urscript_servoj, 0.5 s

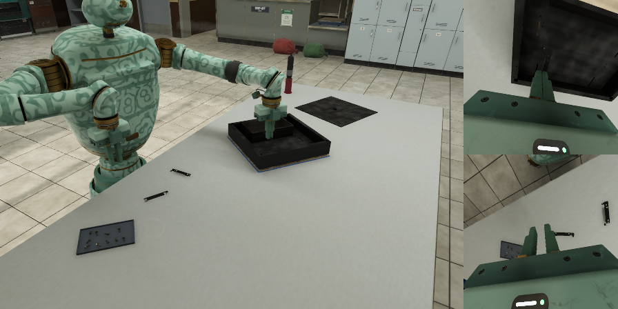R joints 106 53 -94 132 123 -106 112, 400 -198 887, 0 0 -100, 0 100 0, 16. L joints 86 36 -62 68 114 -125 -134, 632 297 872, 1 0 -100, 42 91 0, 0. Torso joints 224. Base. Camera 1258 -586 1407, -59 64 -50, 73 68 0
servoj([1.8424, 0.9326, -1.6413, 2.2983, 2.1483, -1.8490, 1.9498]) # right
rq_move(217) # right
servoj([1.5063, 0.6201, -1.0820, 1.1833, 1.9903, -2.1904, -2.3344]) # left
rq_move(255) # left
set_torso([0.224])
set_base([0.000, 0.000, 0.0000])

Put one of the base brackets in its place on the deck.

servoj([1.4465, 0.5930, -1.0667, 1.1461, 1.8971, -2.1123, -2.4009]) # left
set_base([0.000, 0.000, 0.0004])
